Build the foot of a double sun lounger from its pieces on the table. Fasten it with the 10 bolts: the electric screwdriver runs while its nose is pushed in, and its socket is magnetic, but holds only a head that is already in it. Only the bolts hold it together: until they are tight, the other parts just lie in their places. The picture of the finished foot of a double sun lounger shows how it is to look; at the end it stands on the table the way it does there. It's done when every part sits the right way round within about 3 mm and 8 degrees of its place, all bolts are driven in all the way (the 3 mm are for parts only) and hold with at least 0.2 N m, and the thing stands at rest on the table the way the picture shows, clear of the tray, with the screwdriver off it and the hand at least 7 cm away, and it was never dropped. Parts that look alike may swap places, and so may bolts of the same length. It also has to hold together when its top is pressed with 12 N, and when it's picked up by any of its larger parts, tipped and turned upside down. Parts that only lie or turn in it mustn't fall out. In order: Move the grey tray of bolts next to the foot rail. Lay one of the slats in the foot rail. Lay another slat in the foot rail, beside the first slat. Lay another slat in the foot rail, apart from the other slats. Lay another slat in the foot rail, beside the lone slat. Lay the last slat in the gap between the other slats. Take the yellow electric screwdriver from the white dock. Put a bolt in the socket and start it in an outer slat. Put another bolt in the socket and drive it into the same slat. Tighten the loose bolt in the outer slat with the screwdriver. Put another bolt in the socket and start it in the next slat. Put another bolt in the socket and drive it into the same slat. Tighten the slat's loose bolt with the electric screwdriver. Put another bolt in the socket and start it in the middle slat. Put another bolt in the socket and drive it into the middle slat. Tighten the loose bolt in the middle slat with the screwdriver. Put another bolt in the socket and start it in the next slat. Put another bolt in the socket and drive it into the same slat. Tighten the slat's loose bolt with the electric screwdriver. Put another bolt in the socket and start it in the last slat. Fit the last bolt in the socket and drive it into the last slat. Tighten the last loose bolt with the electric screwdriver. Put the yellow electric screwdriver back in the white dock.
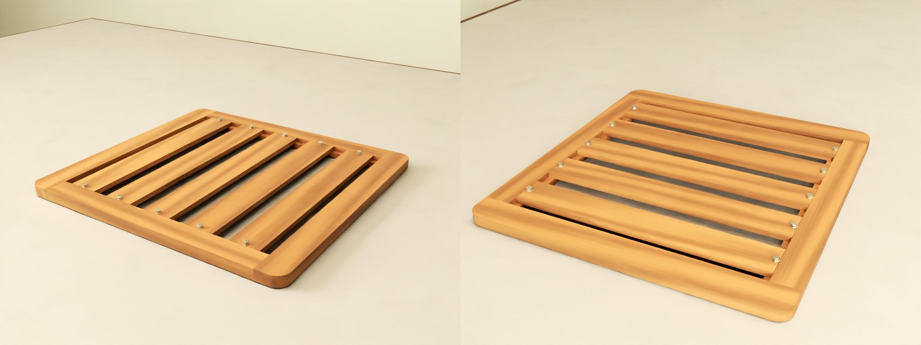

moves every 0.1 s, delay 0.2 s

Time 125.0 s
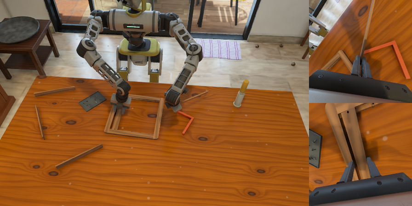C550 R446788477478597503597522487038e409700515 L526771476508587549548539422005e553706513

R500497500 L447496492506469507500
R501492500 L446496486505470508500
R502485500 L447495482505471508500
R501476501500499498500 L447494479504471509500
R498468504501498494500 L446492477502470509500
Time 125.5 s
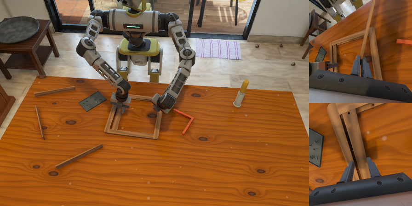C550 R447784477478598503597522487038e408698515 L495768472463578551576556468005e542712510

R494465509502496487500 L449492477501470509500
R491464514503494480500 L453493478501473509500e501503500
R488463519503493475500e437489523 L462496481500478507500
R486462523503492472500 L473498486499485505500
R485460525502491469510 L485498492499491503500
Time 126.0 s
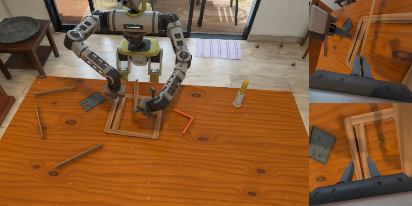C550 R444768481500600505600500494038e393690519 L471765461434569529573568506005e539715509

R484461525501491468500
R485462523501492469500
R487464522500493471500
R494474520499494475500e472514531
R504489516499496481500 L500500500
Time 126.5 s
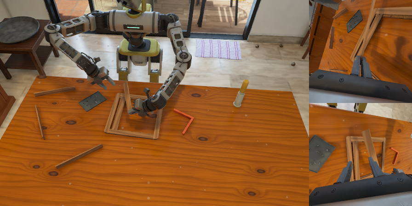C550 R436747494551585510585448508048e360693538 L466765458428567521569571513005e539716509

R516506512500497488500
R526521509
R530528507
R529528507
R523523505
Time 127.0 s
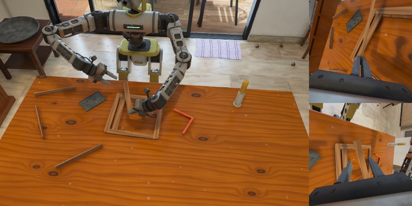C550 R442748501569571513570429513048e353700546 L466765458428567521570571513005e539715509

R515516503
R508509501e504500495
hold
hold
hold
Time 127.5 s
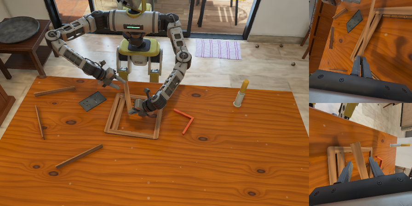C550 R451757503569571513570429513048e358704540 L466765458428567521570571513005e539715509

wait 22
R501501500
R503506501
R506511503499499499500
R510515504
R512516504
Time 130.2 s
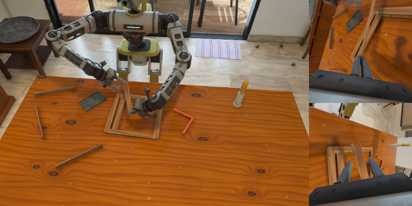C550 R452759503569571513570429513048e358704539 L466765458428567521570571513005e539715509

R511513502
R507508501
R503504501
R501501501
hold
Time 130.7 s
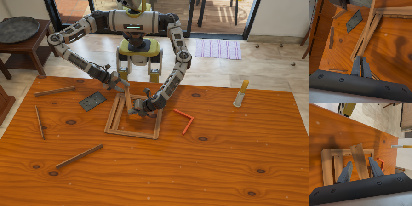C550 R457765504570570513569429514048e361708537 L466765458428567521570571513005e539715509

R500499500500500500460
R500500500500500500460
R500500500500500500460
R500500500499500500490
R500500500500500500490
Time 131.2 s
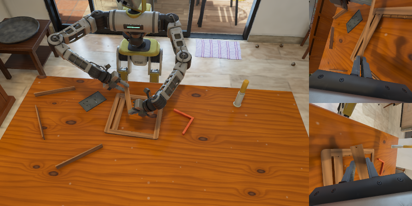C550 R457765505570570513569429514031e361708537 L466765458428567521570571513005e539715509

R500500500500500500490
hold
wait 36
L500500500500500500531
hold
hold
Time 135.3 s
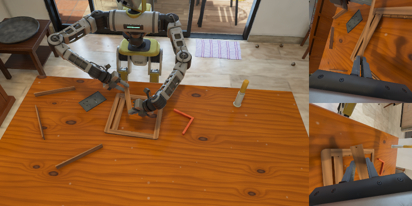C550 R457765505570570513569429514031e361708537 L466765458428567521570571513005e539715509

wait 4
L502498499
L504496498
R501501498499501502500 L509491496
R502503496499502506500 L515485495
R504508494499505513500 L521482498499500498500
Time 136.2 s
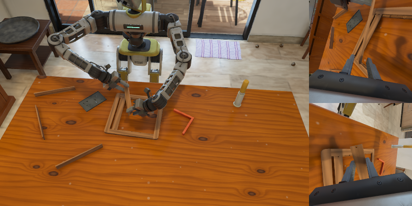C550 R457765505570570513569429514031e361708537 L467764458429567521570571513036e539715509

R505513491498509520500e526468479 L525483505499500495500
R506515489497511525500 L528485515497500490500
R505515487498512529500 L531489525496500486500
R505515487499513530500 L531490532495500483500
R504517488500513529500 L531493535495500480500e534468518
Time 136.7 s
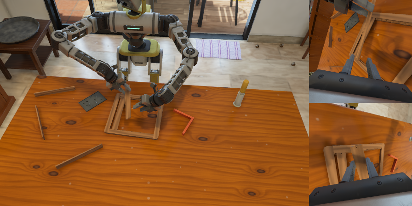C550 R460771500544590503589455505031e378692525 L479755461436574518577563511036e554706513

R504518490501511524500e556492482 L531492536494500479500
R503519493502508518500 L532491537494500480500
R501519496502505511500 L533492539494501479500
R501512497500502505500 L533490539494501478500
R500507499 L532491537495500479500e514479518
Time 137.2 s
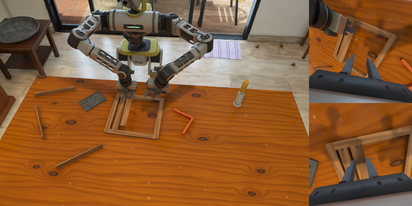C550 R462781495502600500599498487031e403689517 L496750480465593509594534507036e570692524

L530493532496500482500
L523494525497500486500
L515496516498500490500
R500501500 L508498508499500494500
R500501500 L503499503
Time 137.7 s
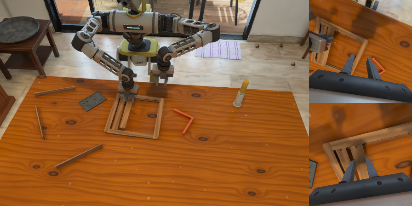C550 R462783494500600500599500486031e404690517 L510746497496600500600504505036e576685531

hold
L500500500
hold
hold
hold
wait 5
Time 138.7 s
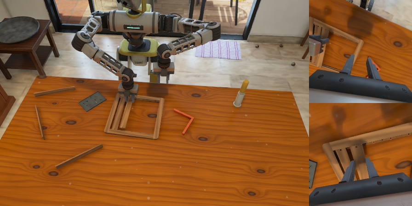C550 R462783494500600500599500486031e404690517 L512746498499600500600501505036e576684531

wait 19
R500503498
R500507497501501500500
R500509496
R499509497
R499508498
R499507500
R500504501
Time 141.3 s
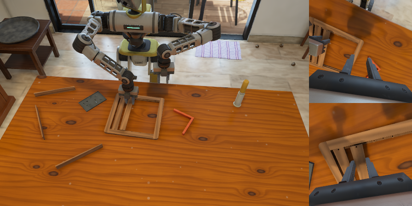C550 R462787493500600501599500485031e405693516 L512746498499600500600501505036e576684531

R501503502
R501502502
R500501503
hold
R500500502
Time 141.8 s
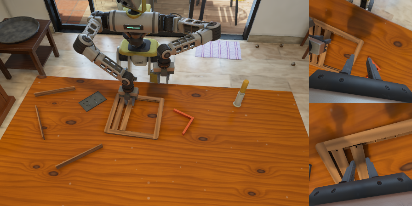C550 R462789493500600500599500485031e406694516 L512746498499600500600501505036e576684531

R500501501
hold
R500502500
R500503500
hold
hold
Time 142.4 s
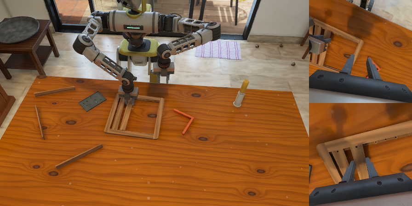C550 R462789494500600501599500485031e405695516 L512746498499600500600501505036e576684531

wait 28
R501501499500499500500
R501499498
R501499499
hold
R501500500
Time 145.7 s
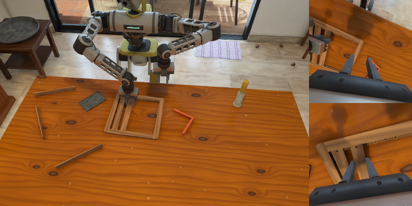C550 R462789494500600501599500486031e406695516 L512746498499600500600501505036e576684531

R500500501
R500501501
hold
R500502500
R500502500
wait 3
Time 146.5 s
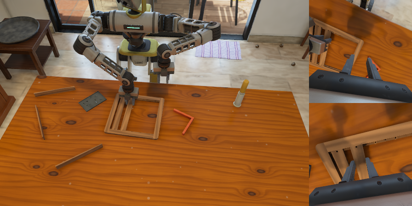C550 R462789494500600501599500486031e406695516 L512746498499600500600501505036e576684531

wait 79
R500502500500500500515
R500502500500500500507
hold
R500499499
R500498499
R501496500
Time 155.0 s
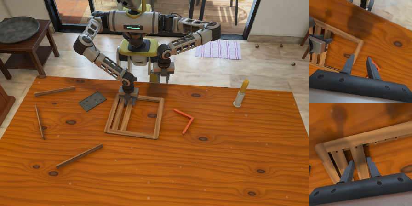C550 R462790494500600501599500486038e406695516 L512746498499600500600501505036e576684531

R501492501
R500485500
R497479500500502500500e496483503
R493477500499507500500
R487480500499514500500
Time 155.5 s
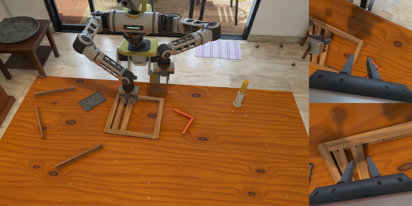C550 R462786494500600501599500486038e405693516 L512746498499600500600501505036e576684531

R480487500499522499500
R475494500499528499503
R472498500499531499500
R472499500499532499496
R470499500499532498500e471499509
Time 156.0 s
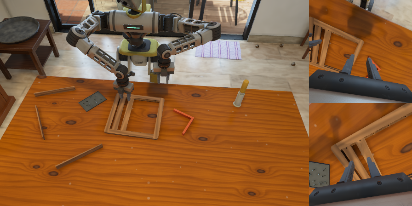C550 R454777494501600499590499457040e397684519 L512746498499600500600501505036e576684531

R470499501499532498500e467505511
R470500501499533498500e467508512
R471500500499533498500e469509513
R470500500499533498500e469510515
R470501501499533498500
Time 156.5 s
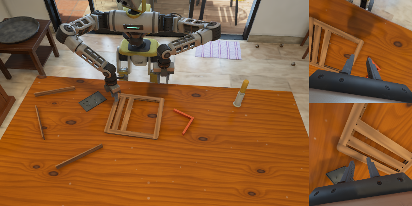C550 R437777494503600495544494411036e379685526 L512746498499600500600501505036e576684531

R471500500499533497500e474506517
R472499500499532497500e473510518
R471500501500532496500
R470499500500533496500
R470499500500533496500
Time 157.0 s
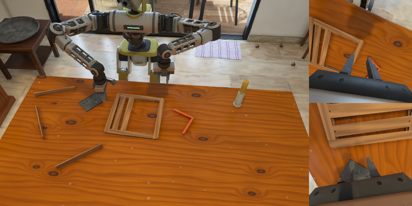C550 R423777494504600492491492401036e367689533 L512746498499600500600501505036e576684531

R471499499500532496500e479511521
R471500499500532496500
R470500500500533496500
R471499500500533495500
R470499500501532495500
